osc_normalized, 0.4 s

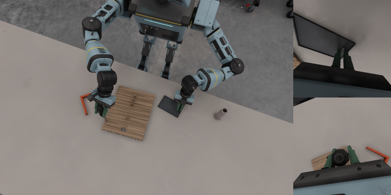R 763 -141 953, 54 -10 -84, -18 -98 0, 34. L 538 266 782, 37 0 -93, 0 100 0, 10. Base. Camera 1010 138 1811, -42 -8 -90, -28 96 5

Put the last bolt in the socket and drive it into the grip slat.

[0.002, 0.000, -0.007, 0.000, 0.000, 0.000, 1.00, -0.001, -0.001, -0.026, 0.000, 0.000, 0.000, 0.82, 0.000, 0.000, 0.000]
